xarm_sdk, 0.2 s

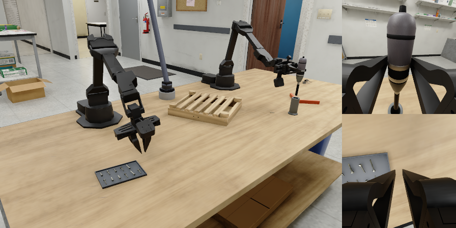R 529 -532 60, 5 15 -99, 21 96 16, 12. L 625 340 226, 98 -21 -1, -21 -98 0, 35. Camera 1199 -961 512, -71 59 -37, 64 77 0
right.set_servo_cartesian([529.1, -531.5, 60.4, 170.7, 1.0, 167.4])
right.set_gripper_position(157)
left.set_servo_cartesian([625.2, 340.4, 226.0, 170.7, -89.4, -3.1])
left.set_gripper_position(452)

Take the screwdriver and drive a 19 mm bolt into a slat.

right.set_servo_cartesian([522.1, -572.1, 50.1, 175.9, 0.7, 171.8])
right.set_gripper_position(154)
left.set_gripper_position(323)
